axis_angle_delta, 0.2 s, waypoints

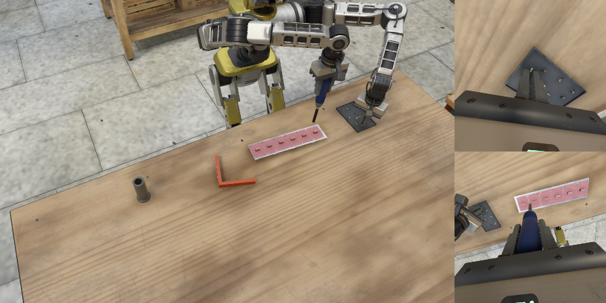R 434 53 1022, 0 0 -100, 0 -100 0, 32. L 446 292 777, 0 0 -100, -85 -52 0, 6. Base. Camera 1167 -568 1876, -56 21 -80, 35 94 0

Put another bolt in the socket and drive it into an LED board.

right position: 0.0 0.0 0.1; gripper: 0.0
left position: 0.0 0.0 -0.3; gripper: 0.8
